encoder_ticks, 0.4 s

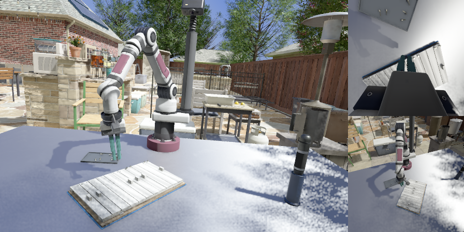R joints 25 38 104 -16 58 121, 324 -151 69, -18 7 -98, -32 94 13, 6. Camera 1064 57 396, -98 -1 -21, -3 100 7
2329,2479,3229,1867,2708,3421,6

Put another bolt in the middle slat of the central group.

2229,2554,3146,1756,2805,3654,0
